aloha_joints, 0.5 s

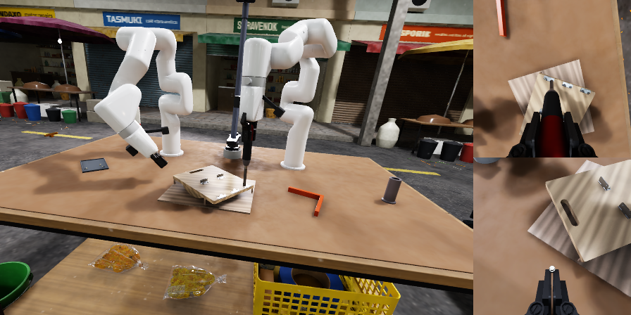R joints -9 9 8 135 34 63 -146, 404 -231 85, -32 52 -79, 85 52 0, 2. L joints 44 -4 -14 120 -2 63 102, 455 106 236, 2 0 -100, 95 -32 1, 30. Camera 1171 141 391, -94 -9 -32, -12 99 7
[0.765, -0.064, -0.239, 2.090, -0.033, 1.106, 1.788, 0.33, -0.159, 0.155, 0.137, 2.357, 0.589, 1.104, -2.543, 0.02]

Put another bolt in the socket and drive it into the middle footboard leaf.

[0.794, -0.108, -0.206, 2.050, -0.017, 1.147, 1.681, 0.17, -0.159, 0.155, 0.137, 2.357, 0.589, 1.104, -2.543, 0.00]
